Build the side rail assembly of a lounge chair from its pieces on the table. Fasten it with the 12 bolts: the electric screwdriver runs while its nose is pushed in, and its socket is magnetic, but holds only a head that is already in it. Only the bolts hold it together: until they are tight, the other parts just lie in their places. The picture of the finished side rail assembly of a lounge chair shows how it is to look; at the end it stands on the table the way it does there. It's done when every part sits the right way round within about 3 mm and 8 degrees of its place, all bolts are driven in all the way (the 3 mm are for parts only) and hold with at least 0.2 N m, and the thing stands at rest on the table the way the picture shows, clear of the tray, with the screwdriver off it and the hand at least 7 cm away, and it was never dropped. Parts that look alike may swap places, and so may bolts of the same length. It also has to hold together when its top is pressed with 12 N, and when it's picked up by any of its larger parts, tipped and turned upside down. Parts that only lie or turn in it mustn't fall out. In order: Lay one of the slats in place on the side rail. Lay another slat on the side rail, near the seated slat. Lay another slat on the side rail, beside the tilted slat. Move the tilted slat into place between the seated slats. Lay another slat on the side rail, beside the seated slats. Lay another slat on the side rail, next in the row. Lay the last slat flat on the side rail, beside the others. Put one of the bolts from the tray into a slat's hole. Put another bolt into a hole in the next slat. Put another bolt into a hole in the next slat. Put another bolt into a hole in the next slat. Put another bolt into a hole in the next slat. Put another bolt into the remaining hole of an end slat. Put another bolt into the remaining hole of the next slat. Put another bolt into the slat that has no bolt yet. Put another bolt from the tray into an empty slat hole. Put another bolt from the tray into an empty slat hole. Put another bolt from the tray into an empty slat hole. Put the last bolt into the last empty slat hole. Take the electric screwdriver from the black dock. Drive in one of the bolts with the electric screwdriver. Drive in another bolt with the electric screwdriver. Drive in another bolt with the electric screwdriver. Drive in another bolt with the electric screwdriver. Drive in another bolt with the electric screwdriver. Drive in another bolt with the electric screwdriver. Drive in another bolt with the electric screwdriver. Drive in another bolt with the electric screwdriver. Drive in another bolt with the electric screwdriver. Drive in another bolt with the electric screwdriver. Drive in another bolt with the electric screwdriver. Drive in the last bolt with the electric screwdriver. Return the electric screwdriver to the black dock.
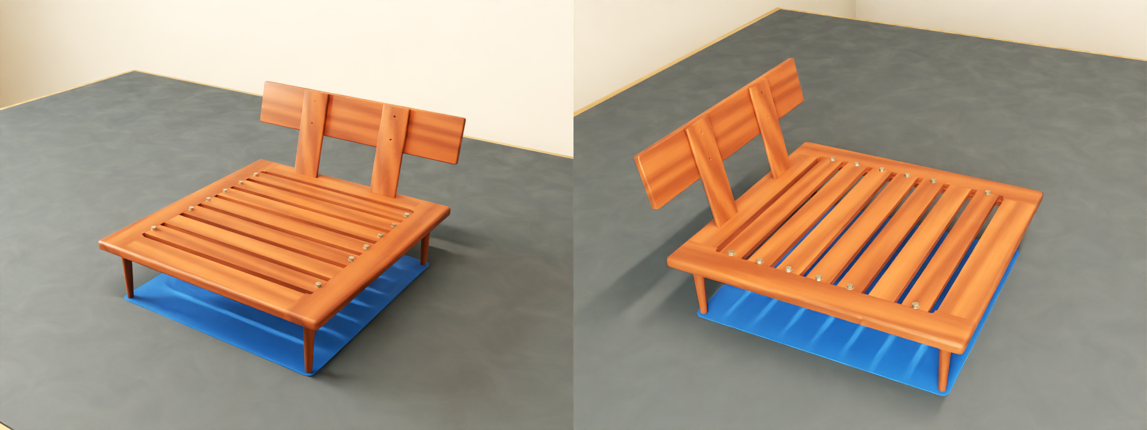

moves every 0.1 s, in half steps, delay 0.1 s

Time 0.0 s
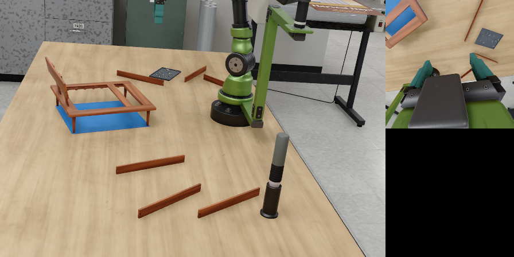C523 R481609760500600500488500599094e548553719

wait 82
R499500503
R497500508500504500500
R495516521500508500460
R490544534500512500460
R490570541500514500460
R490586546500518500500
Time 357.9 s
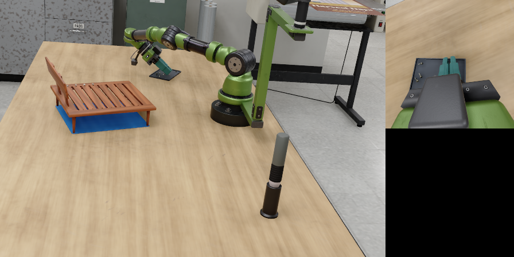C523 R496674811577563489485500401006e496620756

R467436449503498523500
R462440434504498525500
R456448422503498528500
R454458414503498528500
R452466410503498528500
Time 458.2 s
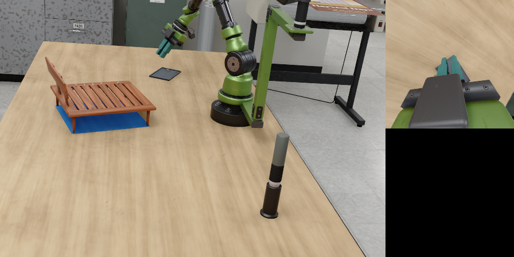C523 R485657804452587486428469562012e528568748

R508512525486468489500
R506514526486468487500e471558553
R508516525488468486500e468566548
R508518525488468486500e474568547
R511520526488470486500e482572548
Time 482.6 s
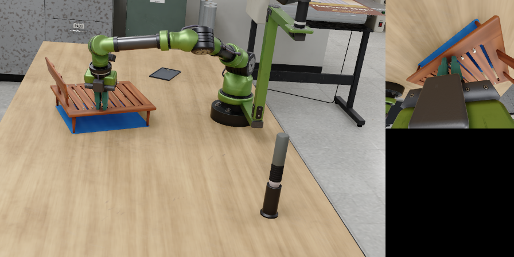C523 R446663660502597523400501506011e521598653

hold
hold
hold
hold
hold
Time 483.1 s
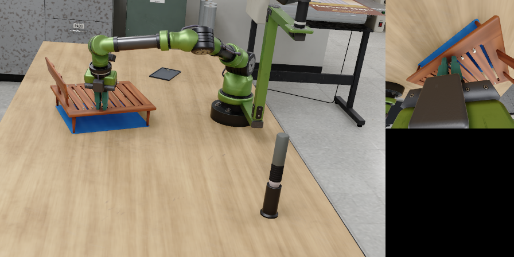C523 R446663660502597523400501506011e521598653

hold
hold
hold
hold
hold
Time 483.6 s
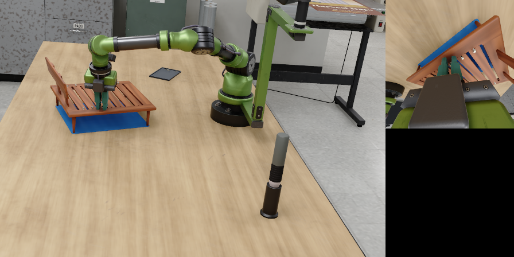C523 R446663660502597523400501506011e521598653

hold
hold
hold
hold
hold
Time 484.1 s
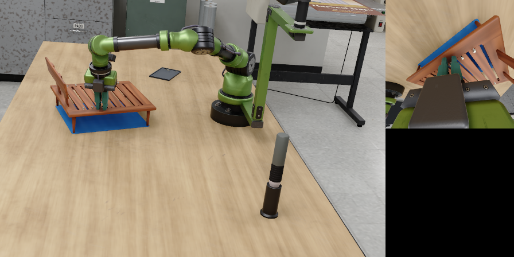C523 R446663660502597523400501506011e521598653

hold
hold
hold
hold
hold
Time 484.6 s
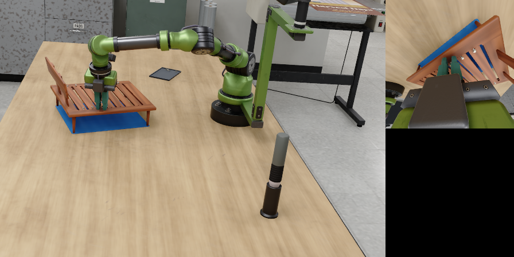C523 R446663660502597523400501506011e521598653

hold
hold
hold
hold
hold
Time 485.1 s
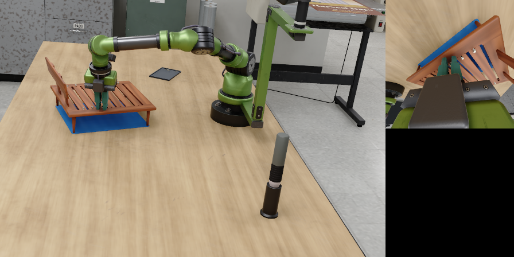C523 R446663660502597523400501506011e521598653

hold
hold
hold
hold
hold
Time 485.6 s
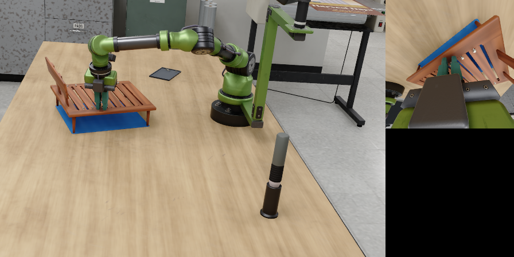C523 R446663660502597523400501506011e521598653

hold
hold
hold
hold
hold
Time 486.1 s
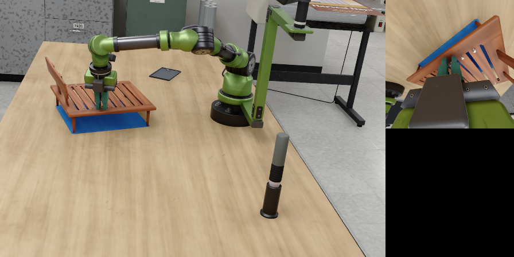C523 R446663660502597523400501506011e521598653

hold
hold
hold
hold
hold
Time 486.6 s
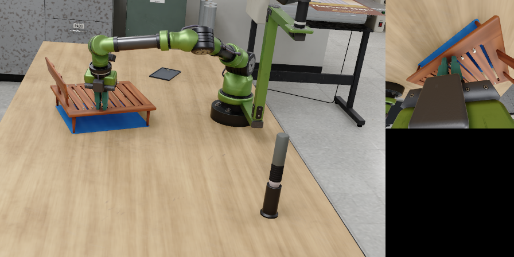C523 R446663660502597523400501506011e521598653

hold
hold
hold
hold
hold
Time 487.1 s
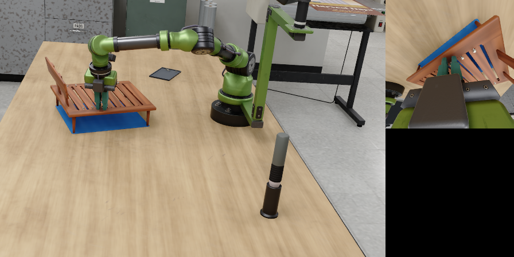C523 R446663660502597523400501506011e521598653

hold
hold
hold
hold
hold
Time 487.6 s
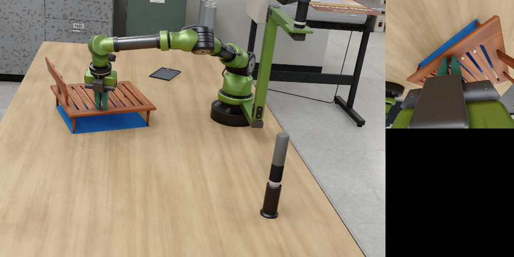C523 R446663660502597523400501506011e521598653

hold
hold
hold
hold
hold
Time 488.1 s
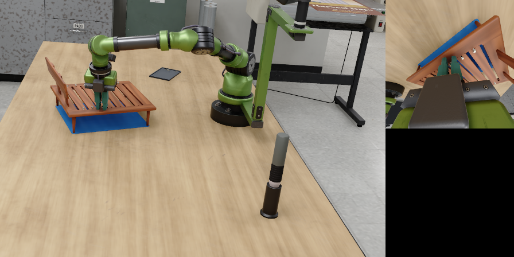C523 R446663660502597523400501506011e521598653

hold
hold
hold
hold
hold
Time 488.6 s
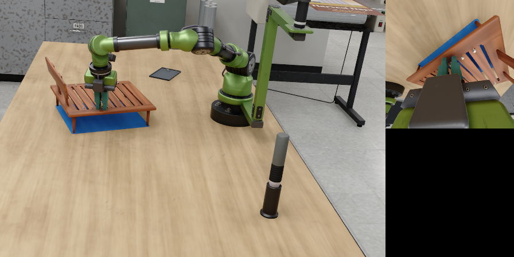C523 R446663660502597523400501506011e521598653

hold
hold
hold
hold
R500494500
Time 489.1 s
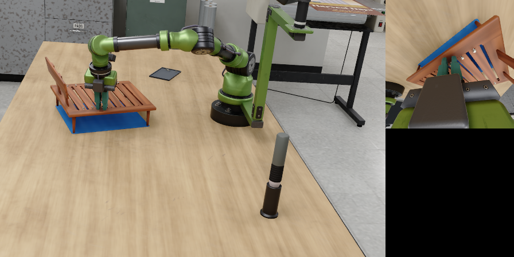C523 R446663660502597523400501506011e521598653

R499482503498496501500
R493472513498492501500
R480468535496482502500
R470470556492474502504
R467480568491468500500e481484523
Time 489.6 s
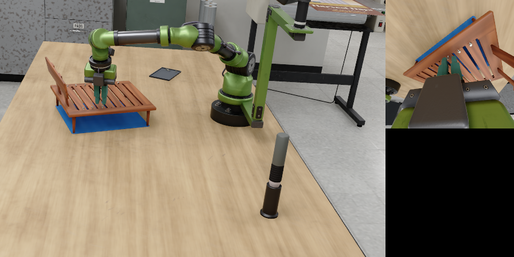C523 R443657665499598520400500496011e520593656

R469486576491466500500
R473490579491464500500
R477492579489464501497
R481496577490464498500
R483498576490464498500
